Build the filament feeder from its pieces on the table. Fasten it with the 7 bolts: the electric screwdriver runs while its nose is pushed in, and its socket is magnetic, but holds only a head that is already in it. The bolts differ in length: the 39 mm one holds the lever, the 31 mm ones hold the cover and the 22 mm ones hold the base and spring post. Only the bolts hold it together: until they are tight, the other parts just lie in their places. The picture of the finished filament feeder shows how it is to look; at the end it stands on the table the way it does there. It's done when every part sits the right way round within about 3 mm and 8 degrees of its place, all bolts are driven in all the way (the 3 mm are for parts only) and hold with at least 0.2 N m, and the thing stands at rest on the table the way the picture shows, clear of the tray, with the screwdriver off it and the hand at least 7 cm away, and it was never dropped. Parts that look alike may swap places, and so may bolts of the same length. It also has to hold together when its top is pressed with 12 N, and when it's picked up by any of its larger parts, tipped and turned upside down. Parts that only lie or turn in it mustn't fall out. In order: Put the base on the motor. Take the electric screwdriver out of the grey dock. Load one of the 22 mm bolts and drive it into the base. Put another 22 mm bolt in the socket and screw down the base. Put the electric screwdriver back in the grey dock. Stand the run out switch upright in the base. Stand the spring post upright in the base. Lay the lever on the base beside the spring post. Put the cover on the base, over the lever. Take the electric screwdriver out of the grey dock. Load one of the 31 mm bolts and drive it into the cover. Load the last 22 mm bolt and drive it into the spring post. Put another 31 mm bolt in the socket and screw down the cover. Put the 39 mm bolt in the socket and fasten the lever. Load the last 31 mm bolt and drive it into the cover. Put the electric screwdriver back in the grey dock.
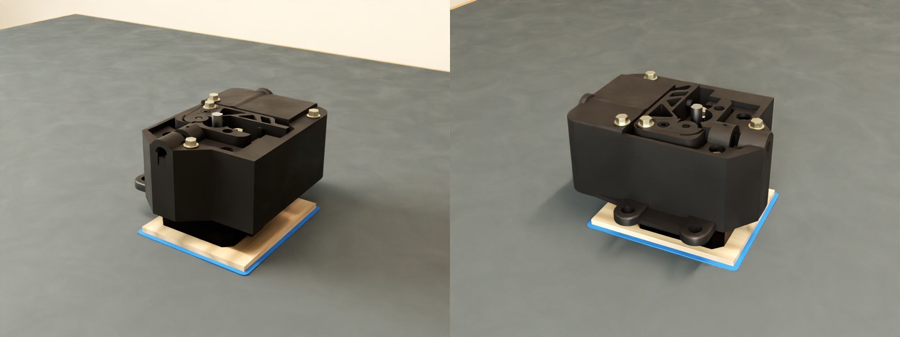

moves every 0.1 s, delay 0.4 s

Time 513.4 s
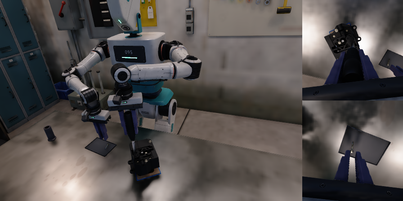C529 R423661445503600508405500532014e379593501 L467627408501600500400501498033e534572439

hold
hold
L500508501
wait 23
L500508501
hold
hold
hold
hold
hold
hold
hold
hold
hold
hold
hold
hold
hold
hold
R500502499 L500507501
R500507499500499500500 L500505501
R500514499 L500502501
R501521499500498500500 L500498501
R501525498500498500500 L500495501
R500523499 L500491501
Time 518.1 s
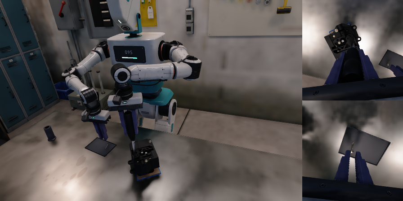C529 R423661444503600508405500532014e379593501 L467628408501600500400501498033e534573439

R499517500499499500500 L500485501
R500511501 L500485501
R500507500500500500500 L500491500
R500504500 L501496500
hold
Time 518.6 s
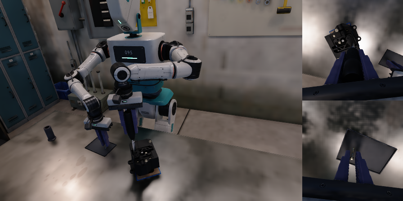C529 R424672444503600509404500529014e381597501 L467626408501600500400501498033e534572439

L500499500
R500500500500500500497
hold
hold
R500500500500500500496
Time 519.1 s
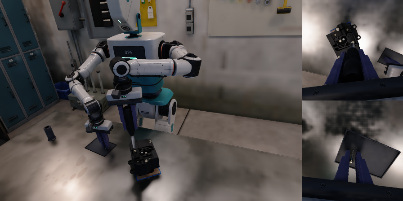C529 R424676444503600508404500529014e382599501 L468621409501600501400501498033e534570439

hold
R500500500500500500497
hold
R500500500500500500497
hold
hold
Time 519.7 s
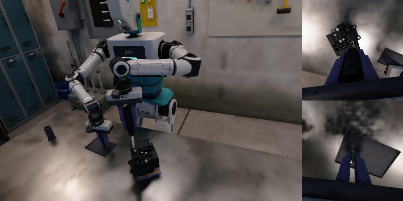C529 R424676444503600508404500529010e382599501 L468621409501600501400501498033e533570439

R500500500500500500509
hold
hold
hold
hold
R500500500500500500509
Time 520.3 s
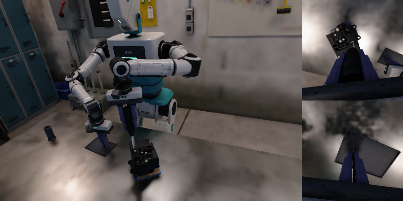C529 R424676444503600508404500529004e382599501 L468621409501600501400501498033e533570439

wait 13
R500499500 L500498501
R500495500 L499494502
R501489500500501499500 L496489505
R501482499501504495500 L492482513e496485501
R501479499504508491500 L487476521e494477502
R503480500507513486500 L482476529e491477503
R505481500508516482500 L479480533
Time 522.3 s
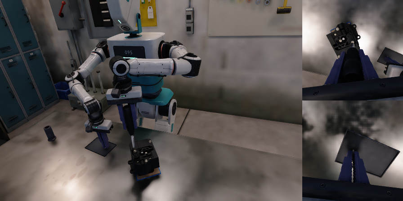C529 R424674444503600509404500529005e382598501 L467620409501600501400501498033e533569439

R507482498508518479500 L479488533
R508482496508519479500 L482495530
R510484496509518480500 L489502521
R512485496509518479500 L494505511
R513486495508518479500 L498504504
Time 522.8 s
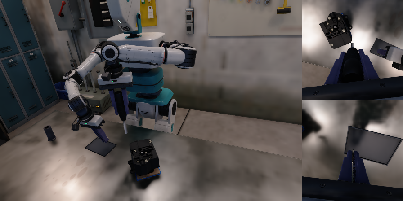C529 R426663443529594516415518550005e379597502 L458609423500600500400500498033e529560440

R513487494508518480500
R515488493508518480500
R517490492508519479500
R517491492508519479500
R517491492509518479500
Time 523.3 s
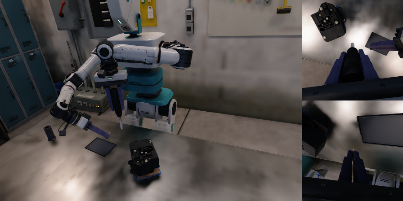C529 R432654441568572513450533580005e377602506 L453611431500600501400500498033e525560440

R518491491508518479500
R519492491508518479500 L500499500
R519493490508518479500
R518495489508518480500
R516496490508517482500
